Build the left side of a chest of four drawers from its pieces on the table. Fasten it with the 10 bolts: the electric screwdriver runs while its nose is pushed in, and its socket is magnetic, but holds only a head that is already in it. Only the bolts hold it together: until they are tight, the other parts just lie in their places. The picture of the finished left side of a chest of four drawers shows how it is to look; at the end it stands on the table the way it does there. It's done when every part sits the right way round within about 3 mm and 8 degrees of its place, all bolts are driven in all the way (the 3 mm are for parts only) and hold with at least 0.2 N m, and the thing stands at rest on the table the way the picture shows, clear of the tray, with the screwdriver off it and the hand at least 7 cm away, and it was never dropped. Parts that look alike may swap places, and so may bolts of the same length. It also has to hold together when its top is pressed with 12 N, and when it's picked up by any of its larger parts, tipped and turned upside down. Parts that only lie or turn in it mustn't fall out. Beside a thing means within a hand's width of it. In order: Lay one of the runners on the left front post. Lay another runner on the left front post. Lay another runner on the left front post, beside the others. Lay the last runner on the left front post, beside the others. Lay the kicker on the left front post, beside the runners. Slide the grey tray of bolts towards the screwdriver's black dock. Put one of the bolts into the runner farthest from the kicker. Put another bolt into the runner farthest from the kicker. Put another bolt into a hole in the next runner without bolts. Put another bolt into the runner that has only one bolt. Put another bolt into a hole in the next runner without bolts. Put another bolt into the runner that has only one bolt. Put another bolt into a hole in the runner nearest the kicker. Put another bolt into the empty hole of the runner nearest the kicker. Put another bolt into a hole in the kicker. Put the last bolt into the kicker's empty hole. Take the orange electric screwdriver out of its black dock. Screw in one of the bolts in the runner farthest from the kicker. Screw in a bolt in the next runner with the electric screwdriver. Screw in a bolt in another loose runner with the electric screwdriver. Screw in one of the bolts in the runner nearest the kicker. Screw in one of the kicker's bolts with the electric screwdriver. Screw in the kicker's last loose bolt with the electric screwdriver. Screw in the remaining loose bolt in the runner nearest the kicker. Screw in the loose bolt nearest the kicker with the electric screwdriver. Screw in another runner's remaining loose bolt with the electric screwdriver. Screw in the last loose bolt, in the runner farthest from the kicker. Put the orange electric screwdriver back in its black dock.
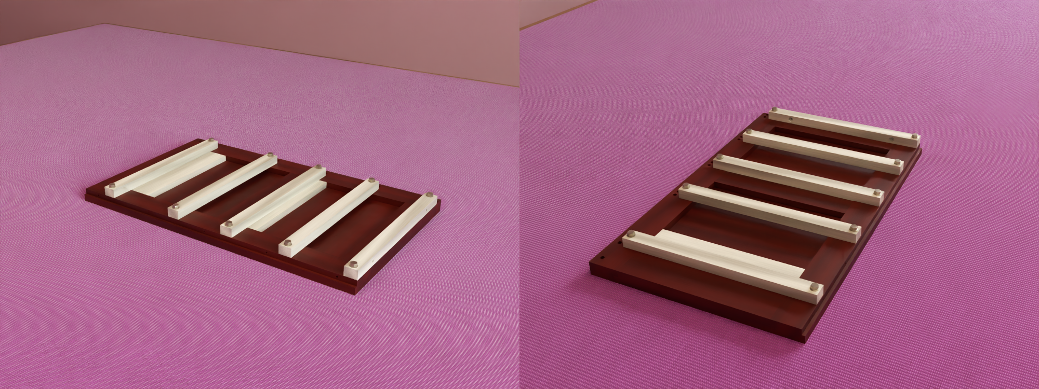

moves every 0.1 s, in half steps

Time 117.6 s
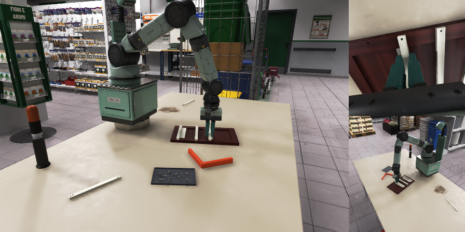C518 R540607496500600500401500512011e505475493

R499506498
hold
R500504500
R500504500
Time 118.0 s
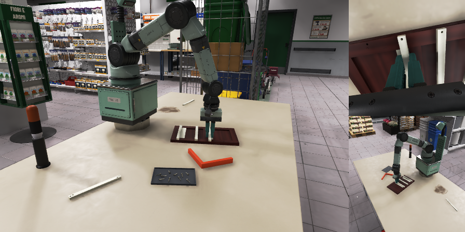C518 R540608496500600500401500512011e505476492

R500504500
hold
hold
R502502499500500500500
hold
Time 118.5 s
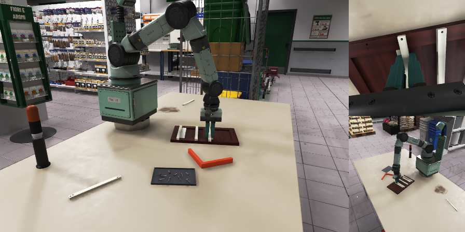C518 R540608496500600500401500512011e505476493

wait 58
R500502500500500500514
R500502500500500500511
hold
hold
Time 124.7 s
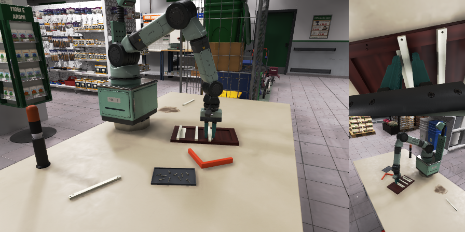C518 R540609496500600500401500512022e506476493

R500498500500500500540
R497478497500500500540
R491452490500500500540
R470438472500504500540
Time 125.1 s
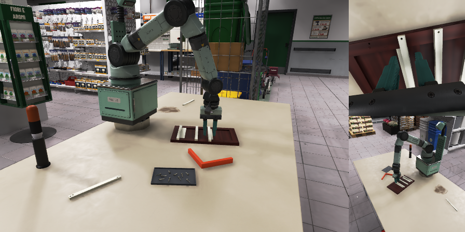C518 R539604495500600499401500512039e503472492

R443442453500508500531
R426456438500512500500
R417472432500516500500
R414486429502520499500
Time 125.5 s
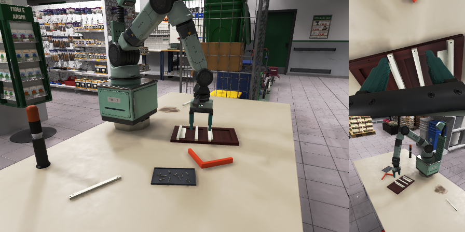C518 R526594484500600499402500520070e489462486

R412494427500524500500
R414498427500526500500
R411496425501528502500
R410494428501530502500
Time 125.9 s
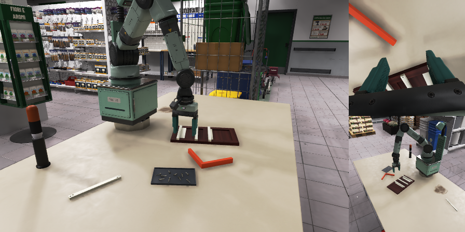C518 R507593468500600500407500538070e476460478

R410492428500532500500
R412492434500530500500
R405492434500530500500
R407494439500530500500
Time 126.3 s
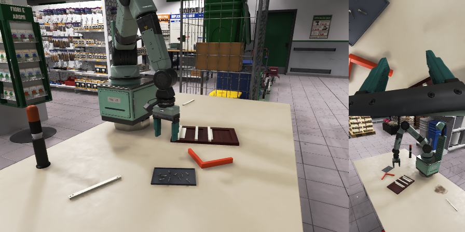C518 R491592456500600500416500555070e460458472

R403496439500530500500
R402494443500530500500
R398494444500530500500
R397494447500530500500
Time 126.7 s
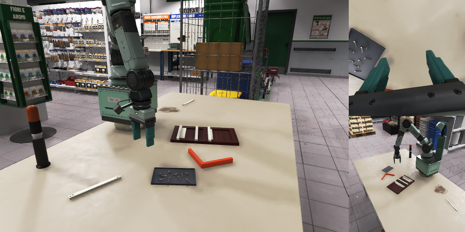C518 R467590442501600500433500574070e443458468

R396494449500530500500
R391496449498530501500
R396498449498528501500
R395498447501524502500
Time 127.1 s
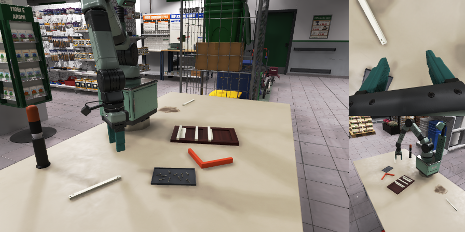C518 R445589431501600500450501587070e427460468

R395496447501520502500
R398494451500516500500
R399494452500512500500
R412496461500508500500
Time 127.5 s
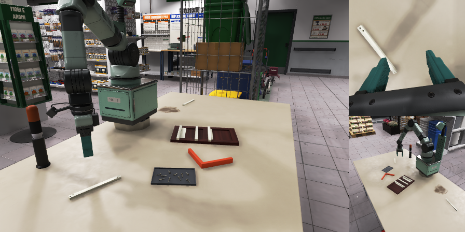C518 R426588422501600500460500592070e412464468

R436498470
R463498482
hold
R499500498
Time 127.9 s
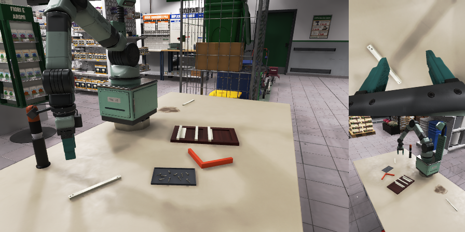C518 R414588416501600500462500593070e407466468

hold
R500500500
hold
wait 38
R503506497500498500460
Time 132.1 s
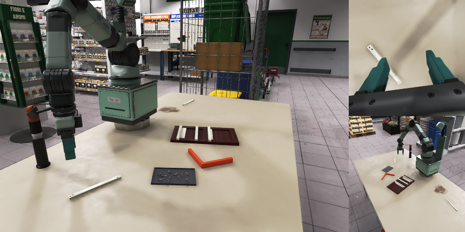C518 R414588416500600500462500593070e407466468

R514518485505492503460
R528532470510482505460
R540542456513474506463
R544548448515468508500
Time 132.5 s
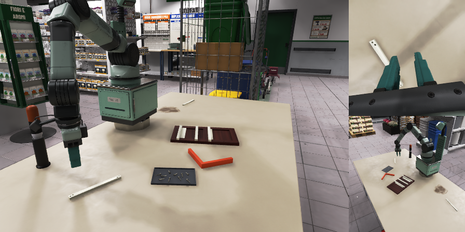C518 R421595409497600507450492586023e411475462

R546550446516466510500
R541552449514470510500
R532552461507478508500
R517546476504488505500
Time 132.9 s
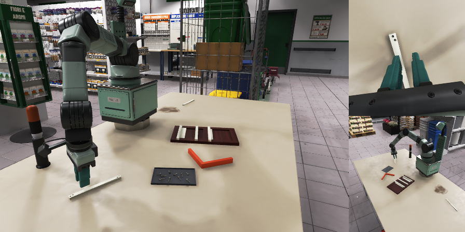C518 R428606400488598514435482574022e420492452

R507524489
hold
R499500498
hold
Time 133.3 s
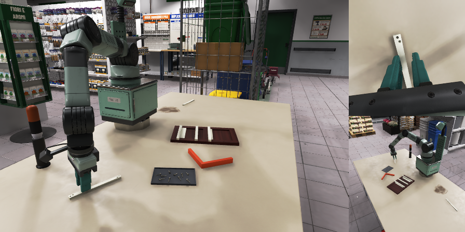C518 R429608399488598514435481573022e422496451

hold
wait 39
R500502500
R500508500
R497510499
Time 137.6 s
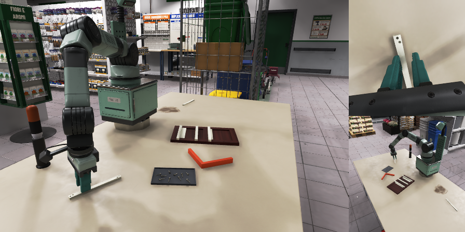C518 R429608399488598514435481573022e422497450

R497510499
R500506500
R501506502
R502506499
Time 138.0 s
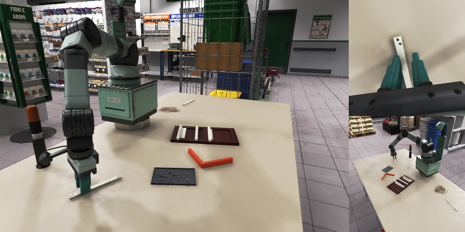C518 R428609399488598514435481573022e422497450

R503506497
R505508496
R506508494
R505508496
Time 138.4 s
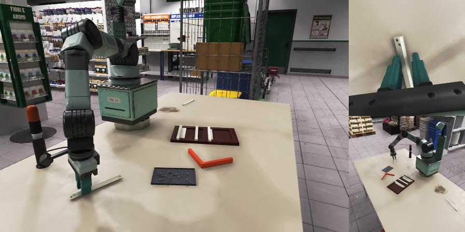C518 R430610397488598514435482573022e423499450

R505506496
hold
R503500497
hold
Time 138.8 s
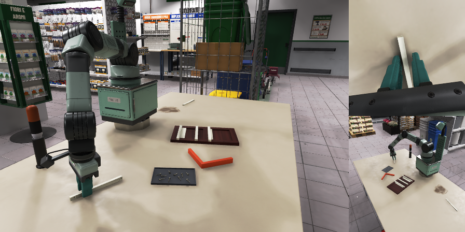C518 R430611397488598514435481573022e423500449

hold
hold
Re516494499
hold
hold
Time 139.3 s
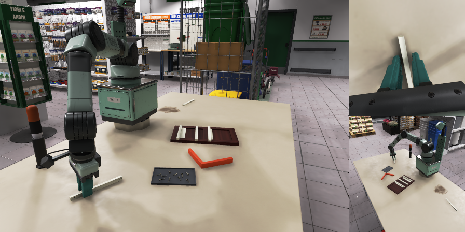C518 R431611397488598514435481573022e426500449

hold
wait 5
R501500497
R506498492
R513496488
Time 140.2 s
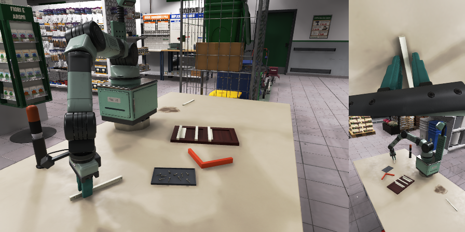C518 R431611396488598514435481573022e426500449

R513496488497500499500
R511498488494500495500
R511498488491500492500
R510496491488500489500
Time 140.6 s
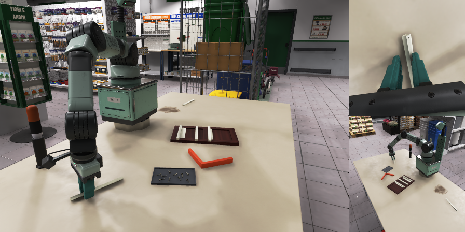C518 R433610394491599511434486574022e426500449

R508492493485500486500
R501492497486502488500
R495494504489500491500
R492498509494500494500
